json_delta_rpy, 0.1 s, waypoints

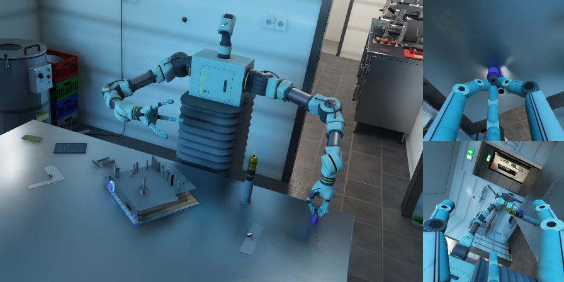R 484 -45 312, 7 99 12, -12 13 -99, 142, tips 0 -82 147, 71 41 147, -71 41 147. L 432 615 45, 0 0 -100, 2 -100 0, 4, tips 0 15 146, 6 -9 143, -3 -3 141. Base. Camera 1908 573 1025, -85 -26 -46, -35 93 11

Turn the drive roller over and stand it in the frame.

{"right": {"position": {"x": -17.2, "y": -13.2, "z": -30.4}, "rotation": {"roll": -5.5, "pitch": -5.3, "yaw": 2.8}, "thumb": {"thumb_x": 0.0, "thumb_y": 0.1, "thumb_z": 0.0}, "index": {"index_x": -0.1, "index_y": -0.1, "index_z": 0.0}, "middle": {"middle_x": 0.1, "middle_y": -0.1, "middle_z": 0.1}}, "left": {"position": {"x": -0.4, "y": 0.5, "z": -2.1}, "rotation": {"roll": 0.0, "pitch": 0.1, "yaw": 0.0}, "grip": 0.00, "thumb": {"thumb_x": 0.0, "thumb_y": -11.8, "thumb_z": -5.1}, "index": {"index_x": -5.2, "index_y": 13.7, "index_z": -6.0}, "middle": {"middle_x": 2.8, "middle_y": 4.5, "middle_z": -2.7}}, "base": {"forward": 0.0, "left": 0.5, "turn_left": 0.0}}
